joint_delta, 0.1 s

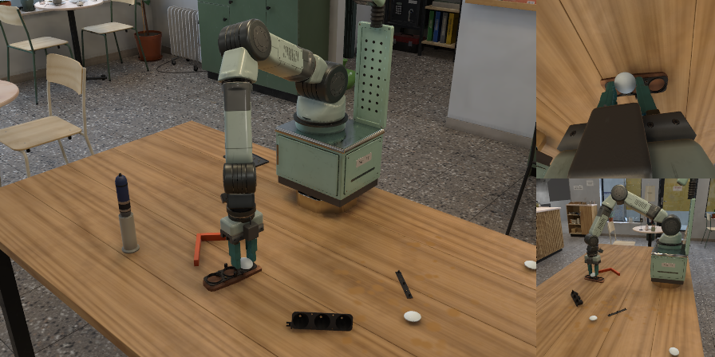R joints -1 57 22 99 -36 31 -37, 475 115 66, 0 0 -100, 99 -14 0, 36. Camera 1294 985 883, -65 -62 -45, -69 73 -1

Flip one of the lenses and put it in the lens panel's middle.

R526513486492495492486498
